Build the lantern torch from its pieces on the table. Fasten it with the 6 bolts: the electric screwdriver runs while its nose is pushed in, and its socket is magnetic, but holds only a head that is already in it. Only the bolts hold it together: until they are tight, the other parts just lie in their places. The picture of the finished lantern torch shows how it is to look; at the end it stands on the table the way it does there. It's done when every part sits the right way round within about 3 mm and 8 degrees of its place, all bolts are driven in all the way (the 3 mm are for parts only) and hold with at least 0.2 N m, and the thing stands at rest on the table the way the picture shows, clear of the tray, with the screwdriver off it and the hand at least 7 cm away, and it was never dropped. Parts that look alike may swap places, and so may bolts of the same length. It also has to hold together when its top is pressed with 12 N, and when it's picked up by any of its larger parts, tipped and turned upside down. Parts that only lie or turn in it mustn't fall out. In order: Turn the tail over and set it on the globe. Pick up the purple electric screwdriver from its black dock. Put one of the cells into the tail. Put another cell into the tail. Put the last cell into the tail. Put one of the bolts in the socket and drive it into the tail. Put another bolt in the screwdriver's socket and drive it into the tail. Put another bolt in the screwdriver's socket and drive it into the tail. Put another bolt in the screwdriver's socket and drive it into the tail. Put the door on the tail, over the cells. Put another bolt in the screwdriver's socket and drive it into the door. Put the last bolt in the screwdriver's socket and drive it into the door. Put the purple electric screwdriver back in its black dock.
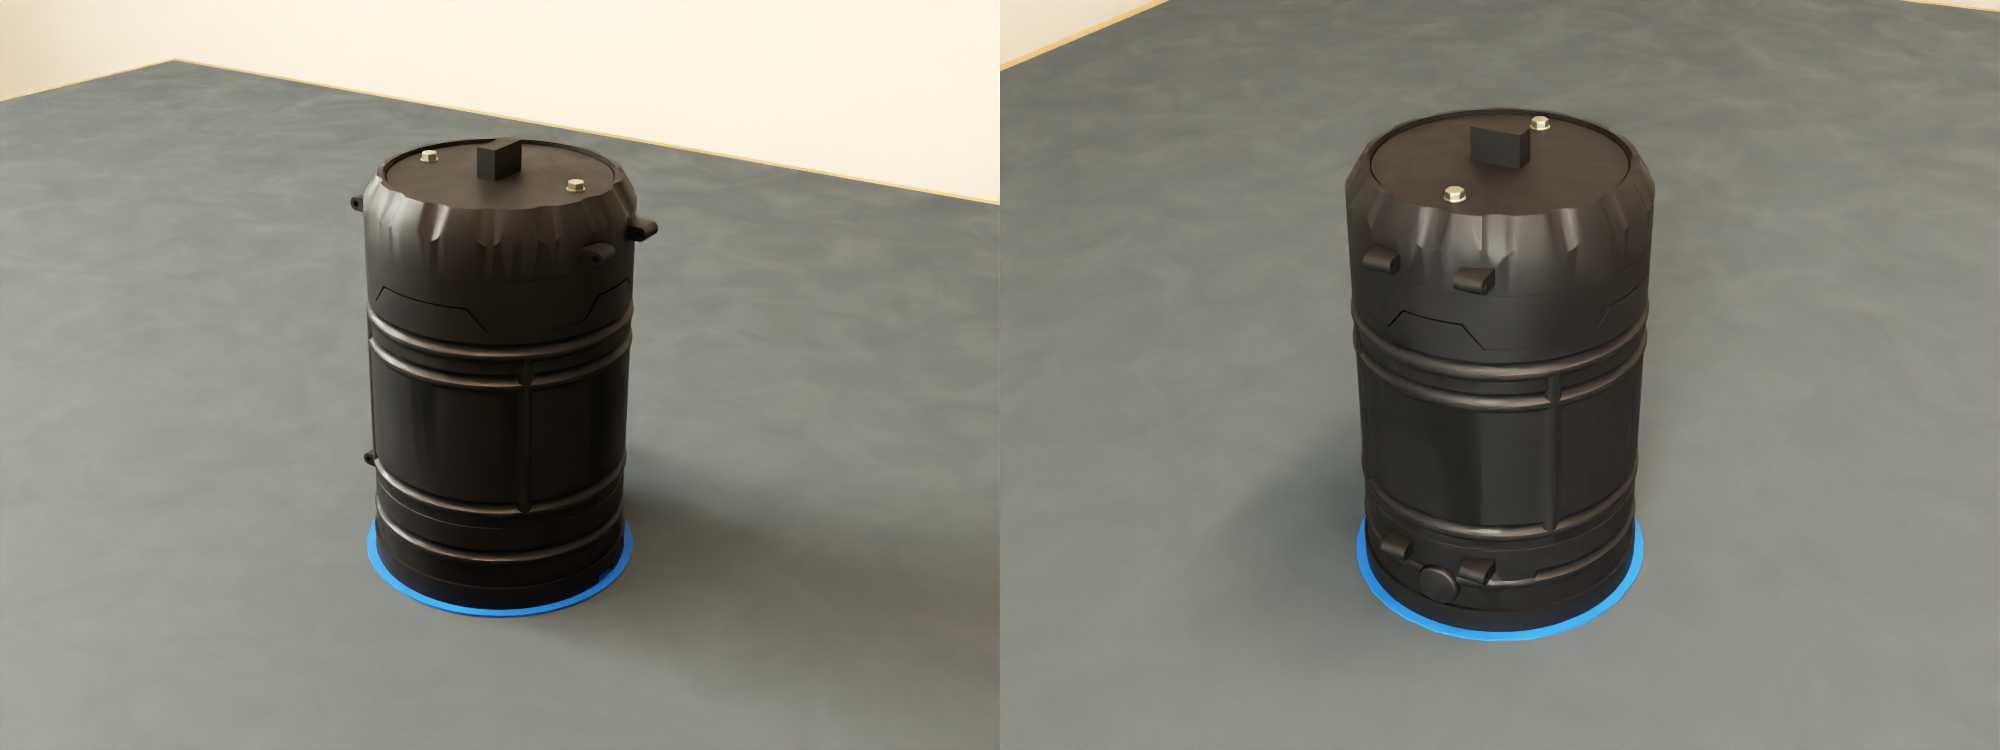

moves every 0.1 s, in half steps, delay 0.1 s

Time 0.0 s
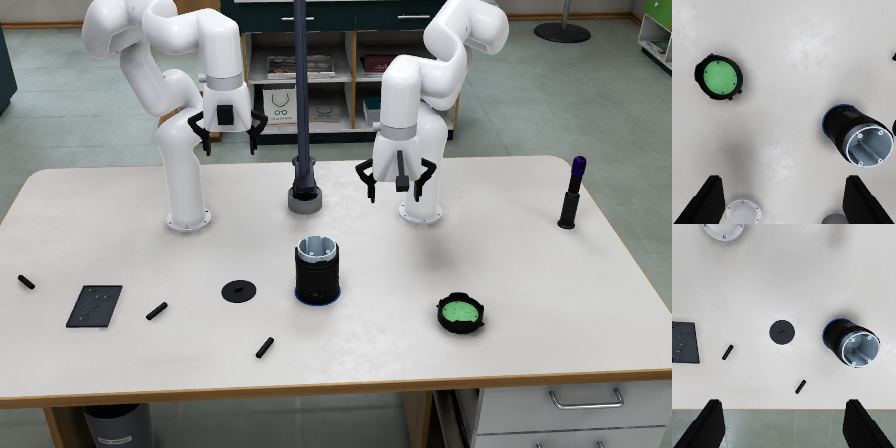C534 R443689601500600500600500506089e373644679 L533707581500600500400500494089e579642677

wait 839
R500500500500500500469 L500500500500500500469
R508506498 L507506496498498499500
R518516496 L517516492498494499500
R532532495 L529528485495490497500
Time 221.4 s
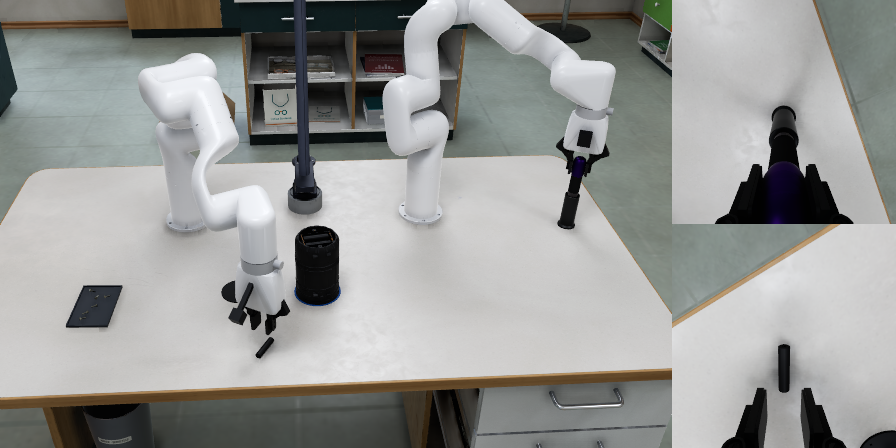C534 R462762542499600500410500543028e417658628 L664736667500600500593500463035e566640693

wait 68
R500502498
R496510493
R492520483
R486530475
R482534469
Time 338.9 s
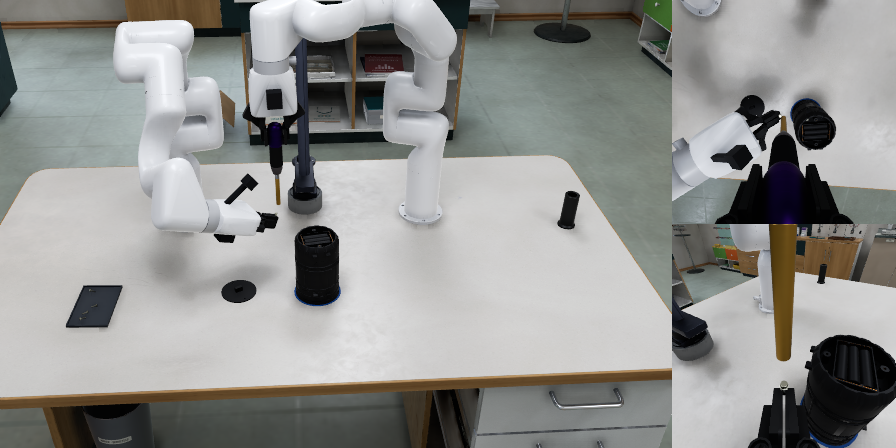C534 R463735602576541550555500417002e402642652 L467682605500600500599500514035e550642667

R505500503
R505500503
R502498501
hold
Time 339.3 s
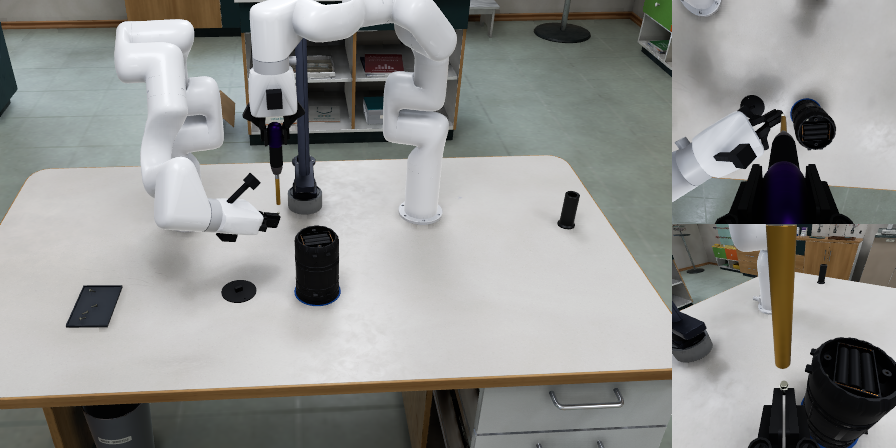C534 R464735603576541550555500417002e402642653 L467682605500600500599500514035e550642667

hold
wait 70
L500500500
L500508500
L498516499
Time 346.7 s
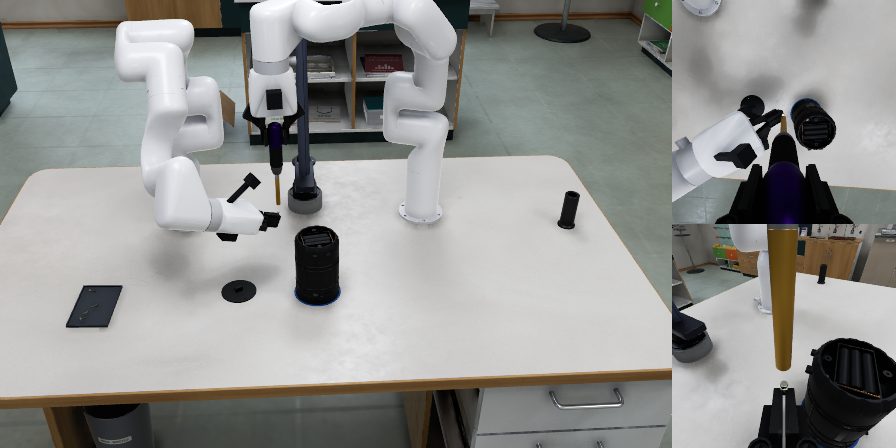C534 R464735603576541550555500417002e402642653 L467682605500600500599500514035e550642667

L500518498
L500512498
L500508500
L500508502
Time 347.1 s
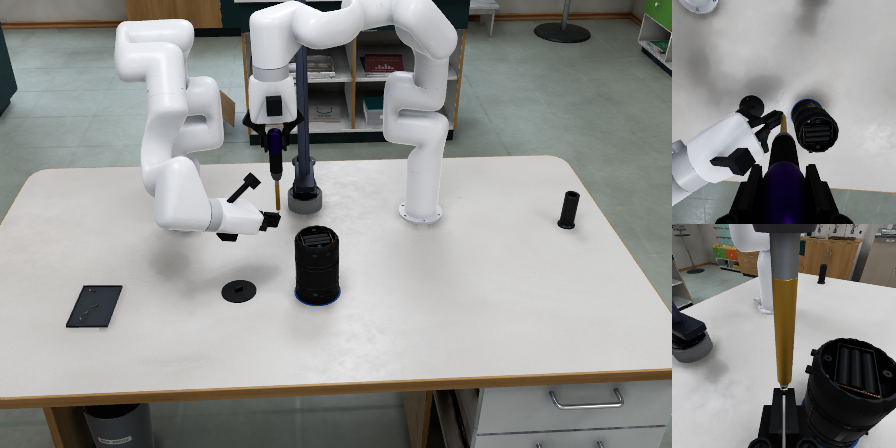C534 R464735603576541550555500417002e402642653 L467686605501600500599499514035e550642668

L500506500
L500504500500496500500
L500502500500474500500
L499500502500446500500
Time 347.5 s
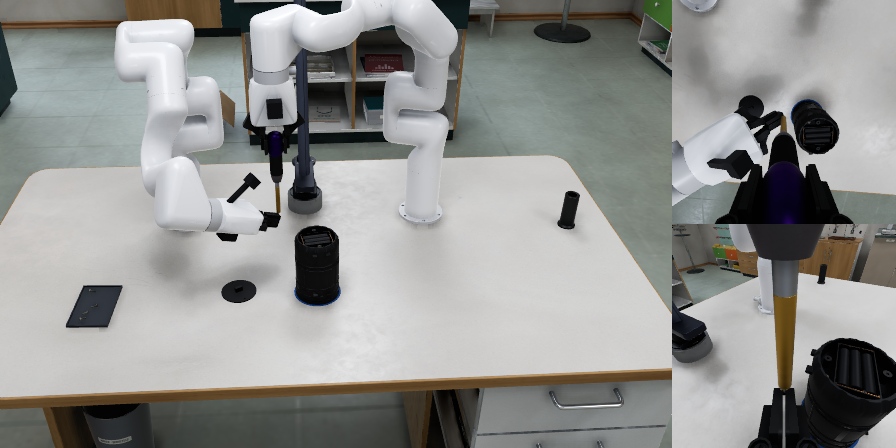C534 R464735603576541550555500417002e402642653 L467687605501600500598499522035e550642668

L498500500500424500500
L500500500500412500500
L500500500500408500500
L500500500500406500500
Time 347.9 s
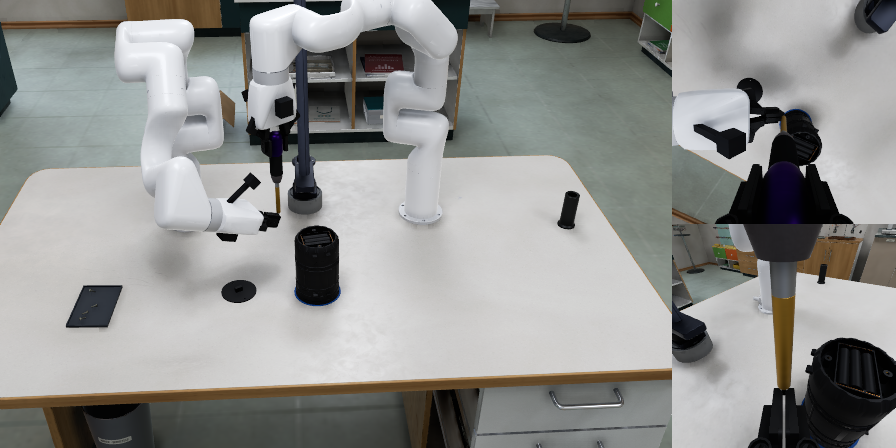C534 R464735603576541550555500417002e402642653 L467687605500600500567500574035e550642668

L498500500500406500500
L500498500500406500500
L498498500500418500500
L498498500500434500500
